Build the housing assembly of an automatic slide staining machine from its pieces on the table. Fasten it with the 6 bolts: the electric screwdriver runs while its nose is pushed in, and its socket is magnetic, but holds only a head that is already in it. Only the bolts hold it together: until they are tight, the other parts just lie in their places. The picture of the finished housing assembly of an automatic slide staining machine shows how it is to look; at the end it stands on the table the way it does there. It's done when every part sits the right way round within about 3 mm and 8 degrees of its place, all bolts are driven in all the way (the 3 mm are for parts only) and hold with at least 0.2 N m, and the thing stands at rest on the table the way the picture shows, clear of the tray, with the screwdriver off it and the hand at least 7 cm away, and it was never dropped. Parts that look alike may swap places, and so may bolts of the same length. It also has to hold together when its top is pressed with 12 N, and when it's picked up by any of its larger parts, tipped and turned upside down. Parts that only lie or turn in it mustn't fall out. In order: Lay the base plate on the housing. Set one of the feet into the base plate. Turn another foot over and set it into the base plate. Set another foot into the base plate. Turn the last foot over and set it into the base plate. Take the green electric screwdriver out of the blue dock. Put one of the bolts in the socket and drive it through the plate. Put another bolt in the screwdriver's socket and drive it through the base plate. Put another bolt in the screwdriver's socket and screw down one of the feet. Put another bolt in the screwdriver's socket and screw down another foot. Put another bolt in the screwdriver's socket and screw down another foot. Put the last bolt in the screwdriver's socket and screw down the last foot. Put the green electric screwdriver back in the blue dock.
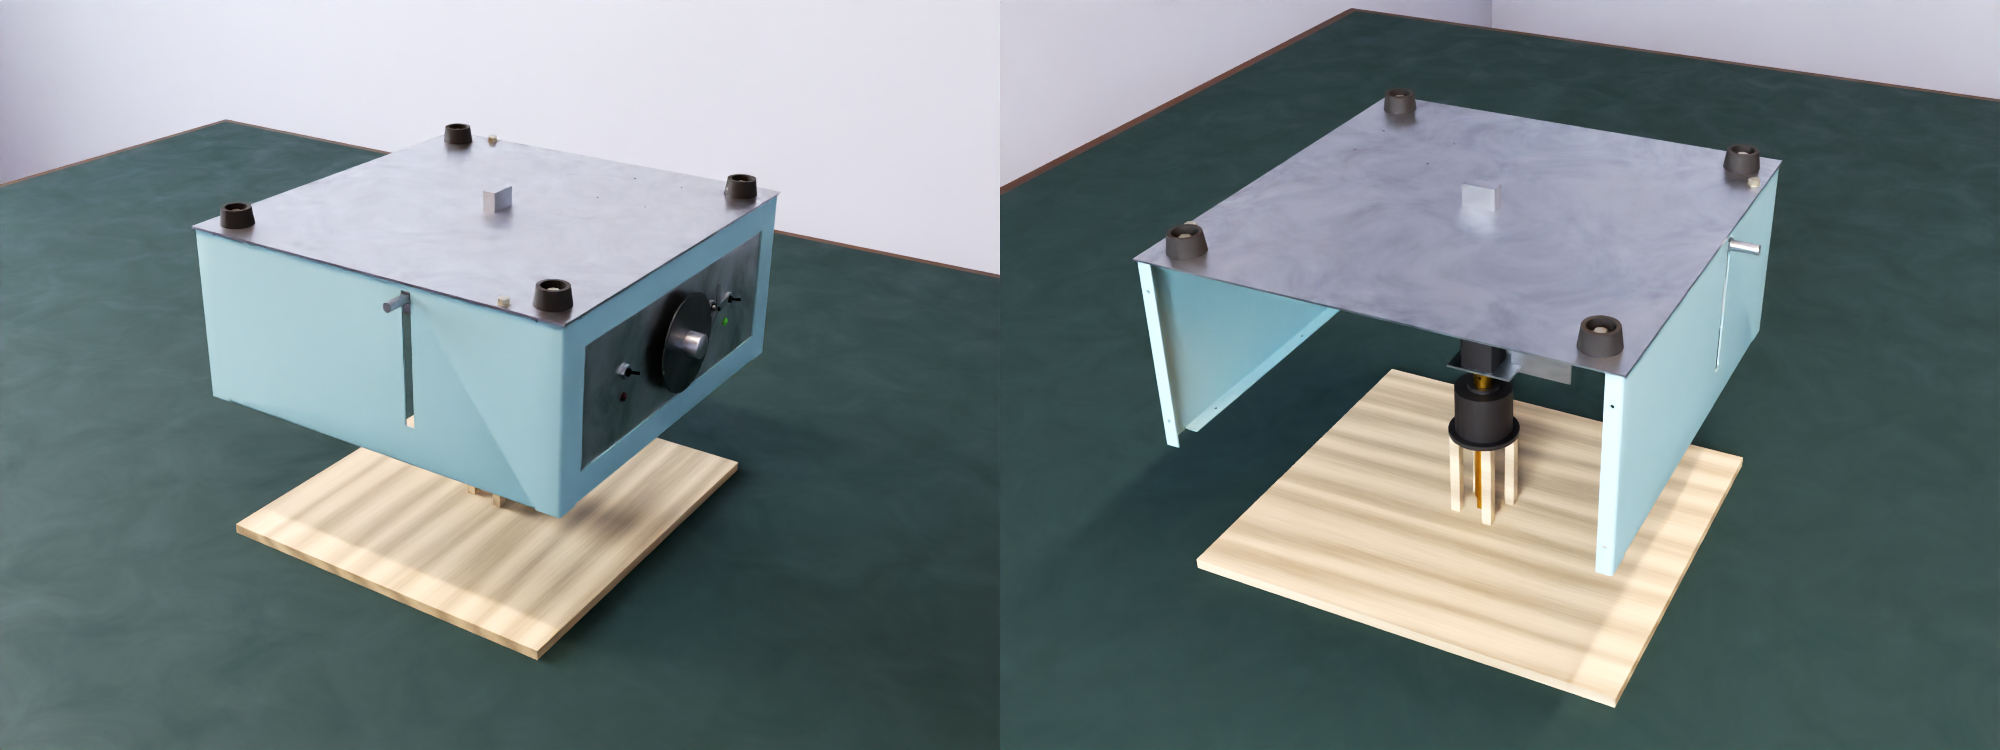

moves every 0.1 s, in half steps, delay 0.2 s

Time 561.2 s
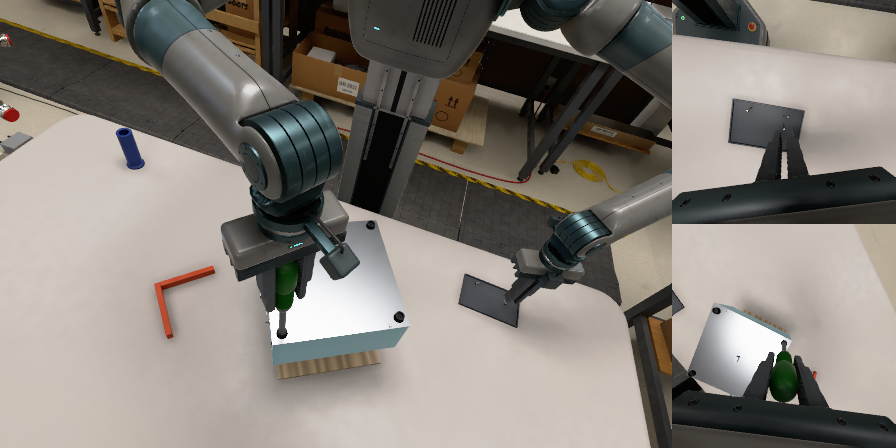C551 R498621312500600501412500452035e451554383 L635693356500600500600500492009e700580385

hold
hold
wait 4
Re504520498
hold
hold
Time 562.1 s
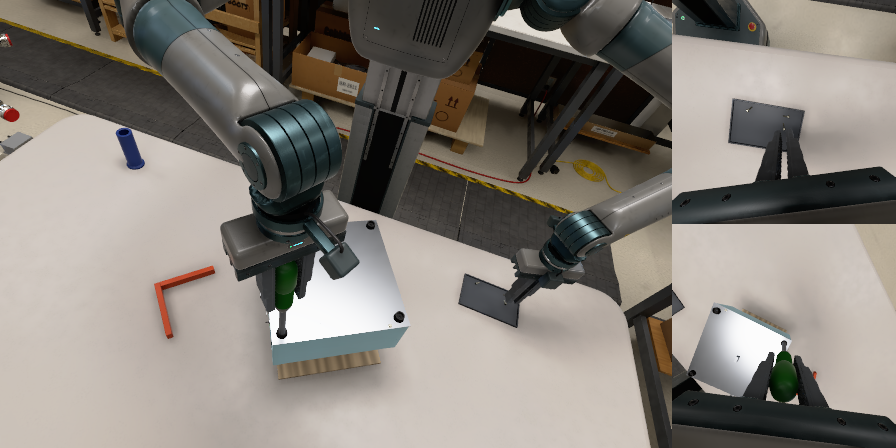C551 R498621312500600501412500452035e451554383 L635693356500600500600500492009e700580385

hold
hold
hold
hold
hold
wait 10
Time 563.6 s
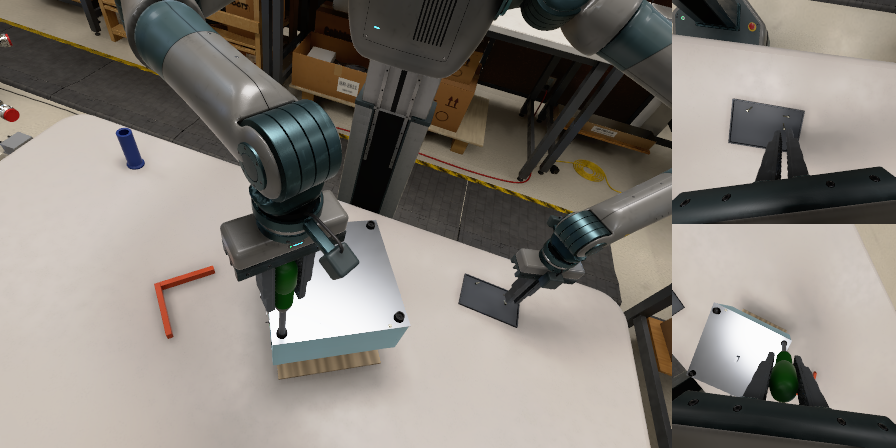C551 R498621312500600501412500452035e451555383 L635693356500600500600500492009e700580385

hold
hold
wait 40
L498498501500500500503
R500502504 L499506503
R500488504 L500520504500498500500
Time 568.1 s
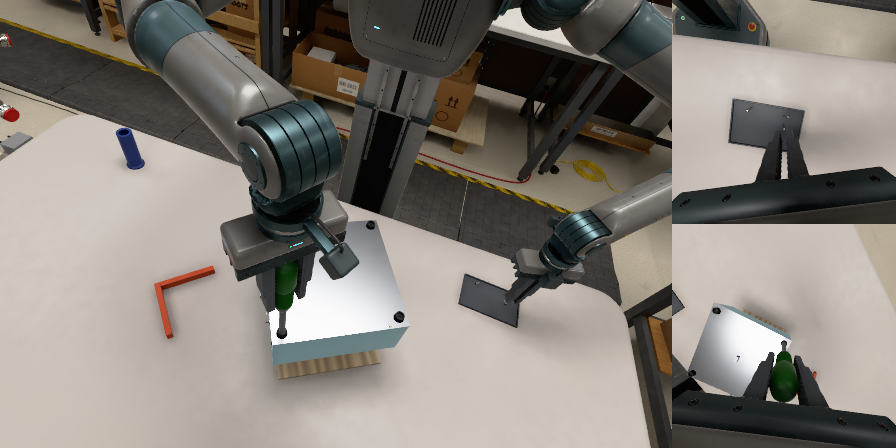C551 R498621312500600501412500452035e451555383 L635693356500600500600500492009e700580385

R499470503 L500532506
R499454503 L500538506500496500500
R500440504 L500532506
R500440506 L500526506
R500458506 L500518504
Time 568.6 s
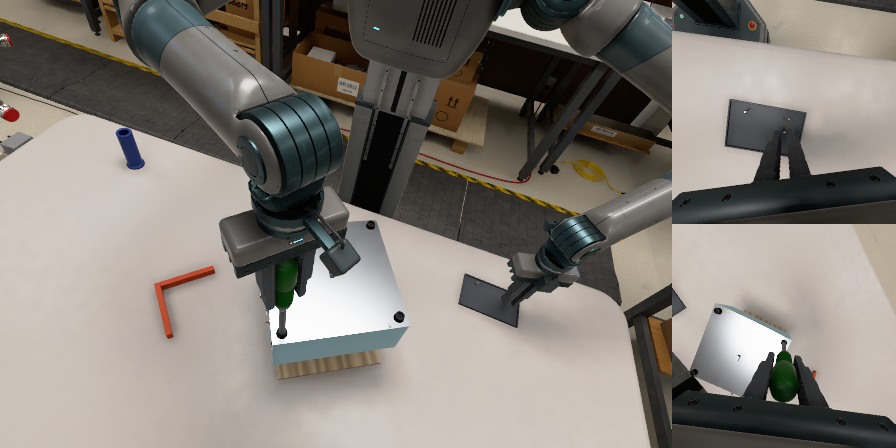C551 R498618312500600501412500452035e451553383 L635698356500600501600500493012e699582385

R500476504
L498502501
R499496503
hold
hold
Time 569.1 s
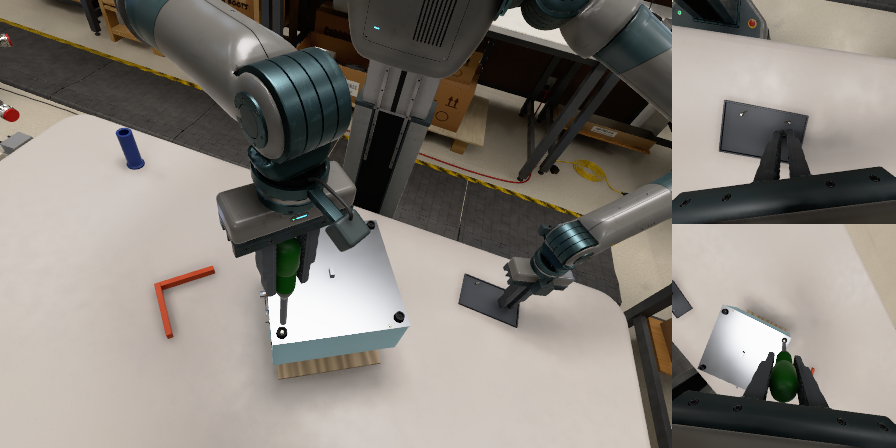C551 R498610312500600501412500452035e451549383 L635701356500600501600500494012e698584385

hold
L499498503498500501488
hold
hold
hold
hold
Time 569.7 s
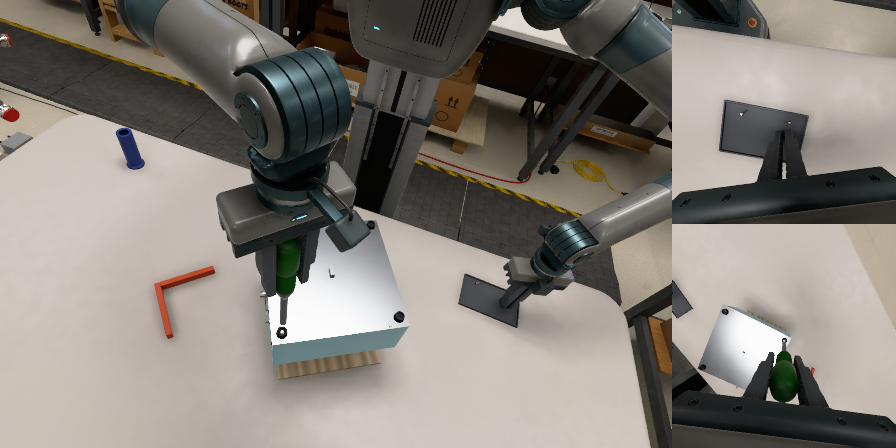C551 R498610312500600501412500452035e451549383 L635701356499600500600501494006e698584385

L493490499
L489484494
L484490492
L484504492
L488510496
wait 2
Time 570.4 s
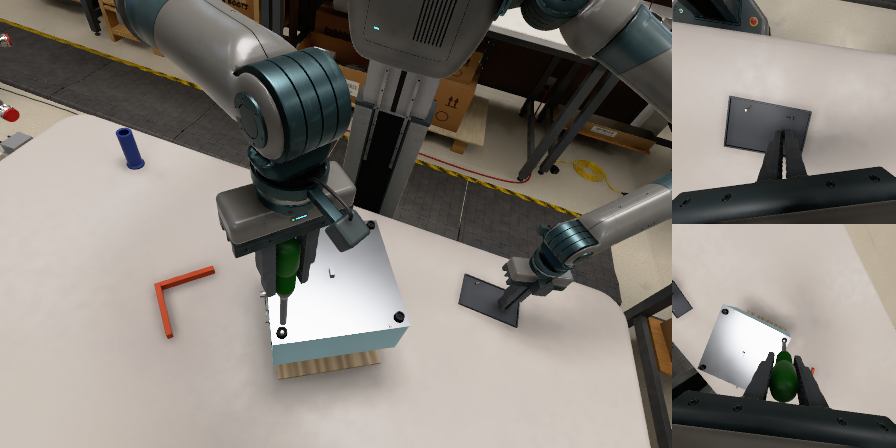C551 R498610312500600501412500452035e451549383 L633700355499600500600501494006e697585384

hold
L499498503
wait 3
L499498503500500500514
L499498503500500500506
hold
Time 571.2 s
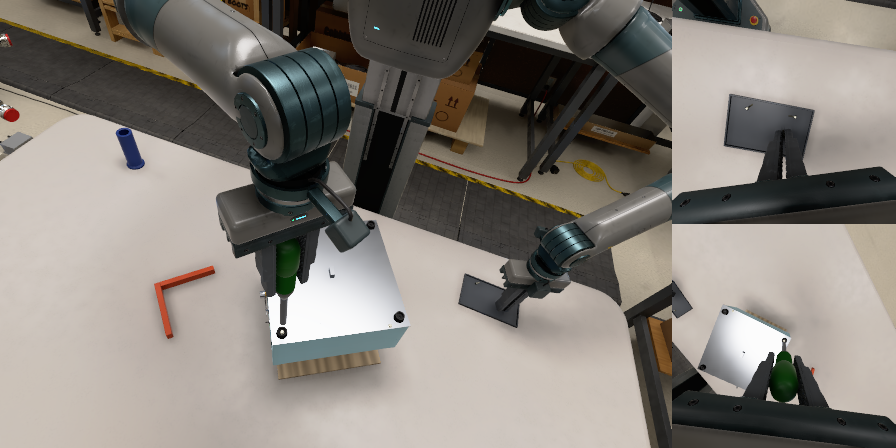C551 R498610312500600501412500452035e451549383 L632701354499600500600501494006e697586383

hold
L499490503
L499476503
L498462505502500499497
L499458513504502498500
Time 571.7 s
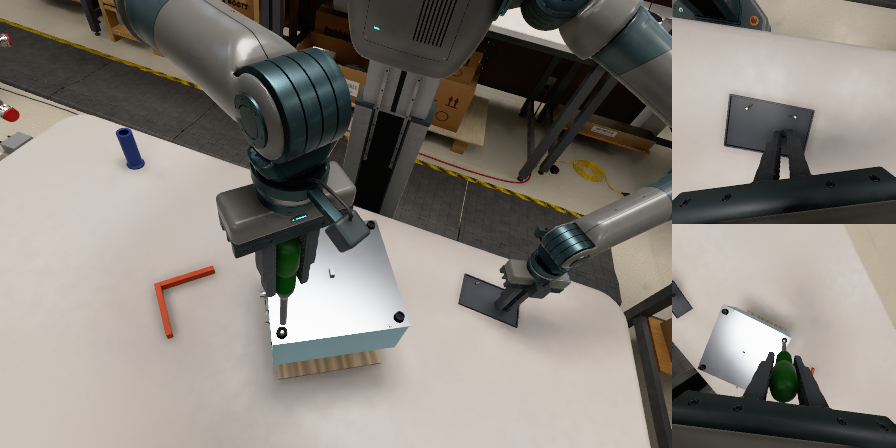C551 R498610312500600501412500452035e451549383 L632701354499600500600501494012e697586383

L501462519506502498500
L500470522
L501480517504500500500
L500488511
hold
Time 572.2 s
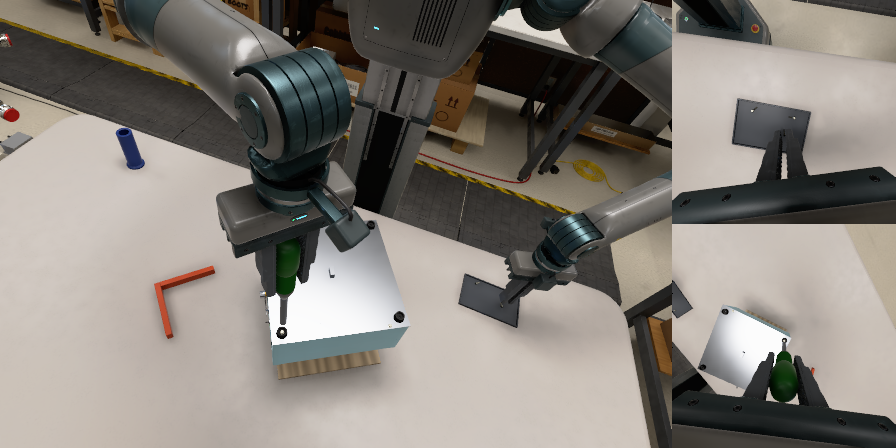C551 R498610312500600501412500452035e451549383 L632694357500600502600500493008e699582384

hold
hold
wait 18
L499504503
L500524504499504498500
L500542506497506499500
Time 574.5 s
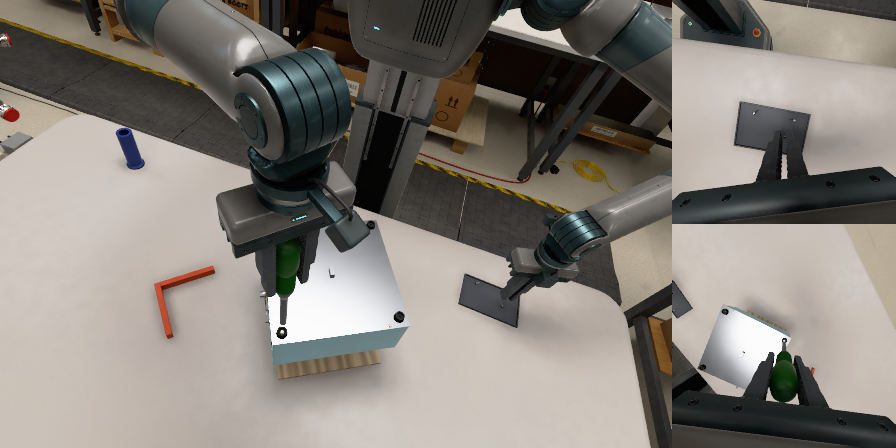C551 R498610312500600501412500452035e451549383 L632693358500600504600500494008e699581384

L500546506498506501500
L502538504498504501500
L502522504
hold
hold
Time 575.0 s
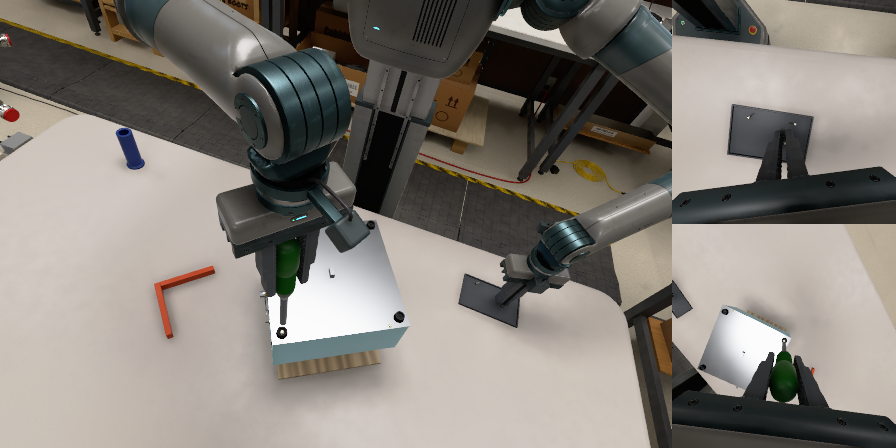C551 R498610312500600501412500452035e451549383 L632701358500600503600500490008e697585384

hold
hold
hold
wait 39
L499500503500500500492
hold
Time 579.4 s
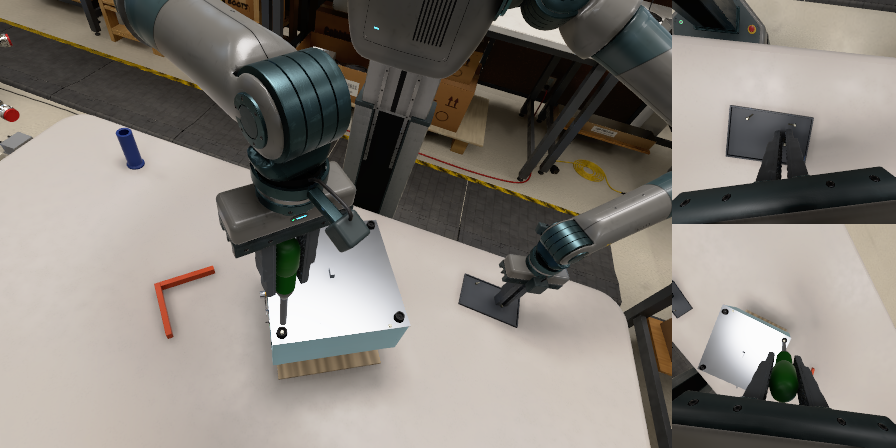C551 R498610312500600501412500452035e451549383 L633701358500600503600500490008e697586384

hold
hold
hold
L499488503
L498472501
L492456501503496501500
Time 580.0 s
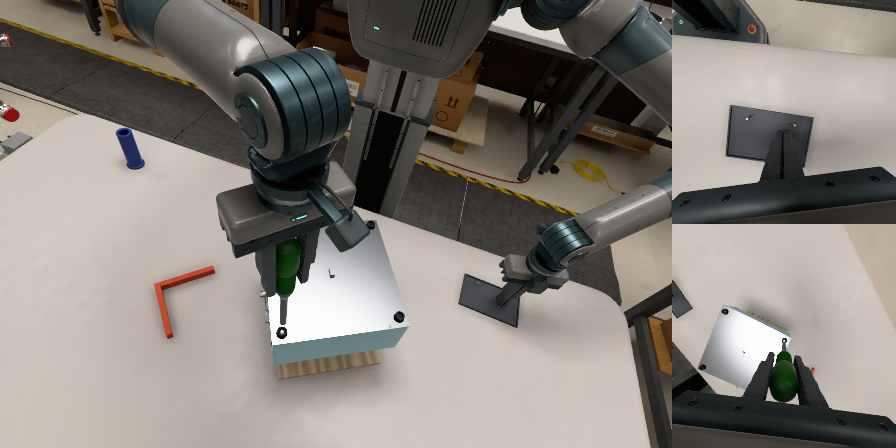C551 R498610312500600501412500452035e451549383 L633701358500600503600500490002e697586384

L483446505503488503500
L467444509509468505500
L453448513515444509500
L445454514522424511500
L442460517529414512500
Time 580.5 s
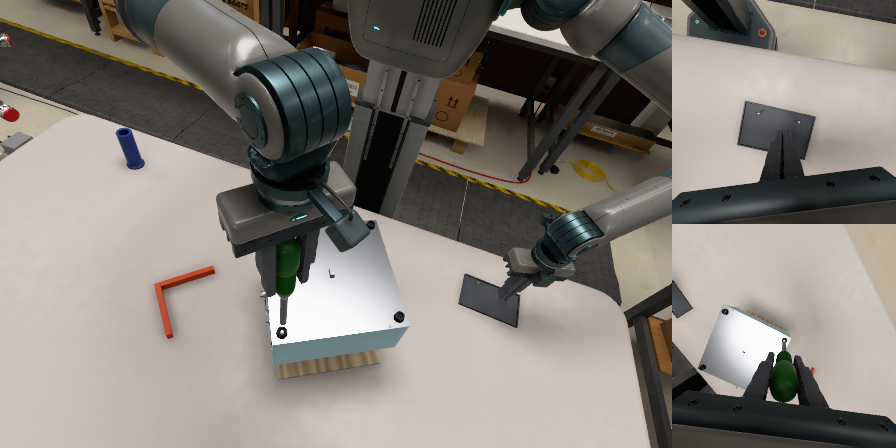C551 R498610312500600501412500452035e451549383 L629692359497600505600502501002e699582384

L440466518532410510500
R500496504 L442468517535408507500
R512496514 L444472517538408504500
R527494528 L448472515541410500500
R553492550 L452472514544410497500
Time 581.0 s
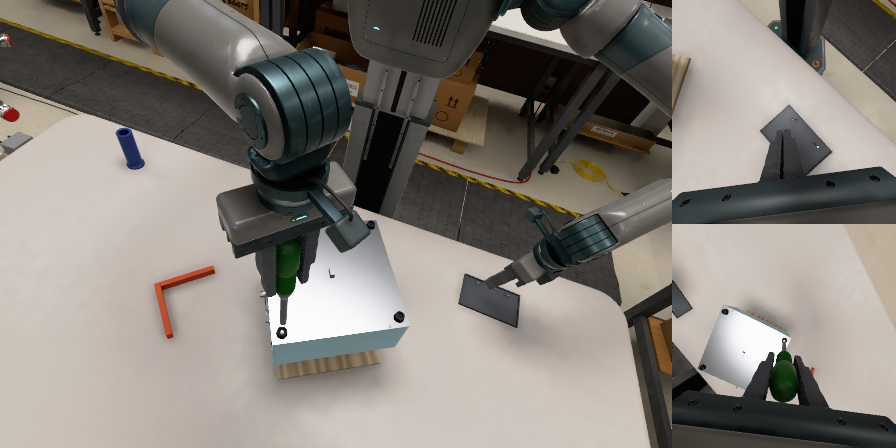C551 R498610312500600501412500452035e451549383 L618685362482596521579501561002e698582383

R573488567 L455472512547412494500
R592486581 L457472511551414492500e488510486
R601486586 L455474512554416490500
R604488589 L455474512556418488500
R601488588 L455474512559422484500
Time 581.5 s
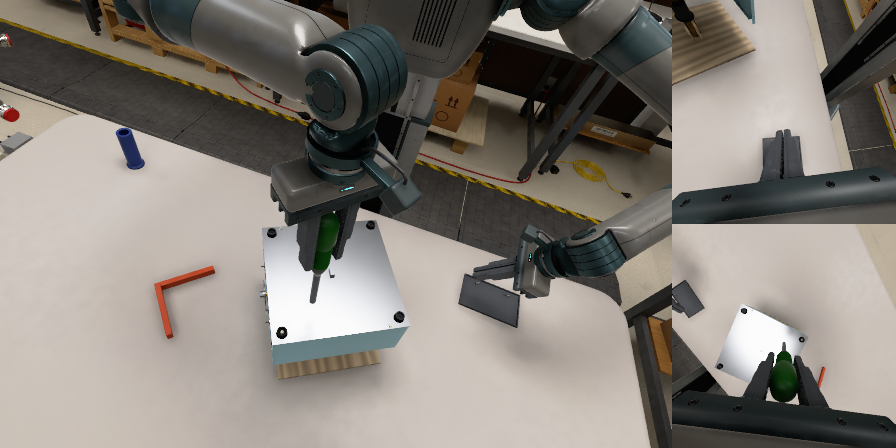C551 R511609323500600500412500452035e451548383 L608679364466587536525472593002e696584381

R600486591 L458474513561424481500
R600484591 L458476513564426478500
R600484591 L458474513566430477500
R599484589 L458472513567432474500
R600484591 L458472513571436473500
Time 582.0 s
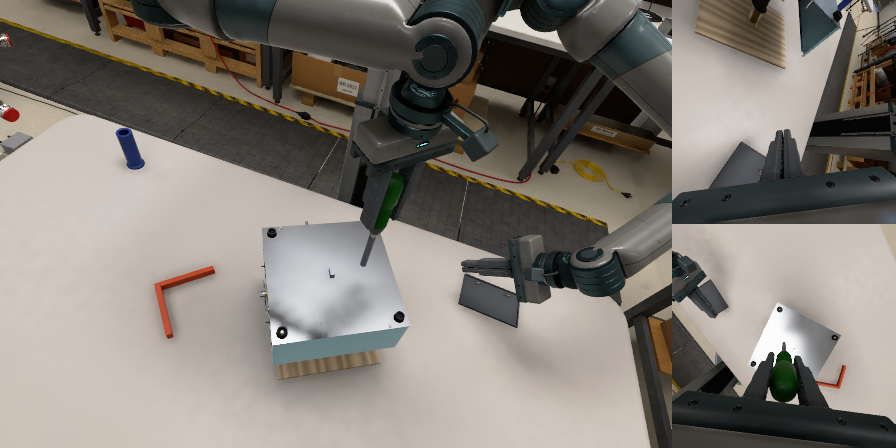C551 R533607341499600500412500452035e457547380 L599674366452573549470434569002e693587379

R600484591 L453472513574438469500e475520480
R603486592 L454472510576442469500
R604490589 L456470508577446466500
R595500584 L456468509579452465500
R583510576 L454466510581454465500
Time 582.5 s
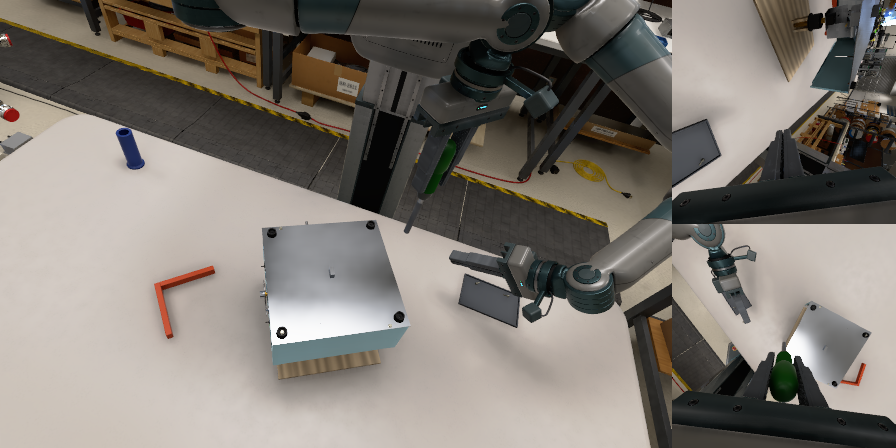C551 R555604360499600500412499452035e471545376 L590669368441556559435424506002e689591376

R561518559 L451464512582458464500e469520476
R538522540 L449462512583462461500
R520522522 L446456511583468461500
R506520508 L446452511581472460500
R502514504 L451450512567478468500
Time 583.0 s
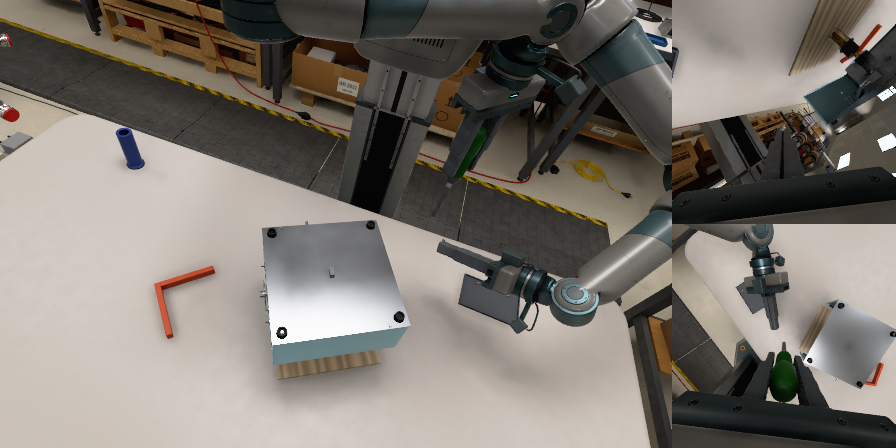C551 R570608372499600500412499452035e485545373 L580662370433534566426460446002e683596372

L460452508547486476500
L474462506525492487500
hold
hold
hold
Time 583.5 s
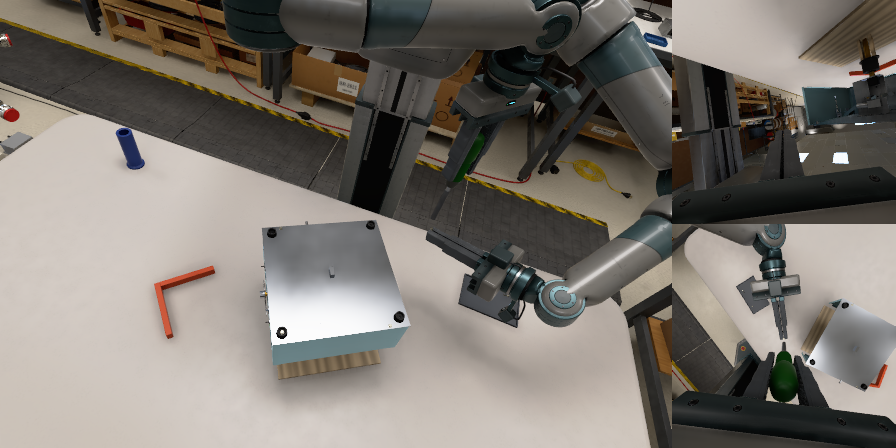C551 R571610373499600501412500452035e486547373 L571652371430521569430499429002e679597369

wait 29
R499502503
R503516497
R506528493
R506530493
R503524497
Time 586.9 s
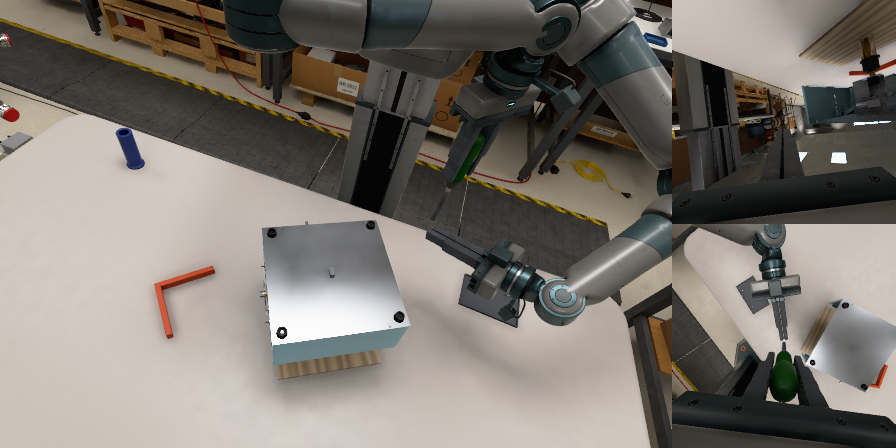C551 R571611372499600501412500452035e487548373 L571652371430521568430499429002e679597369

hold
hold
hold
hold
hold
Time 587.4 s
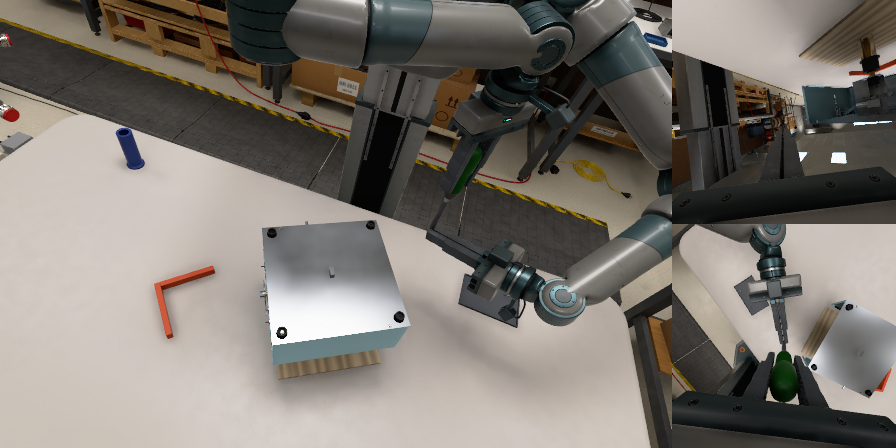C551 R572616371499600501412500452035e487551372 L571652371430521568430499429002e679597369

hold
hold
hold
hold
hold
L499498503
hold
hold
hold
hold
hold
hold
hold
hold
hold
hold
R499494503
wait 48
L499500503500500500515
L499500503500500500509
hold
hold
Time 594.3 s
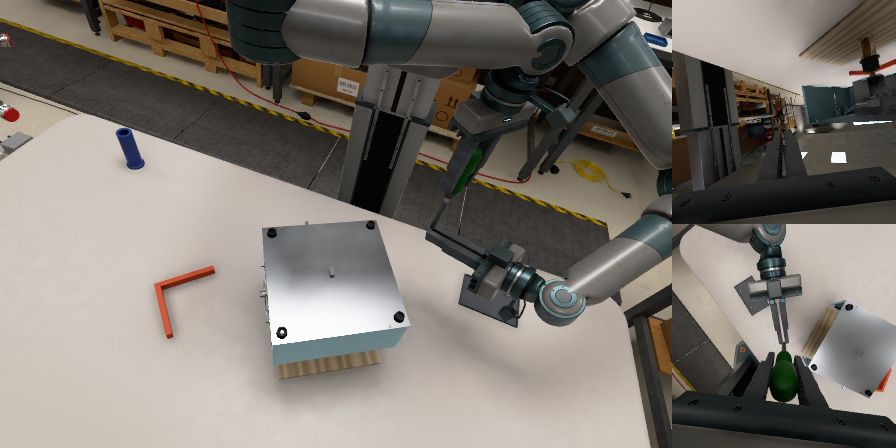C551 R572616371499600501412500452035e487551372 L571652371430520568430499429017e679597369

L500496500
L511498489
R499492503 L522496480496500502500
R497478503 L538488476485504506500
R494464496 L545476479471508514500
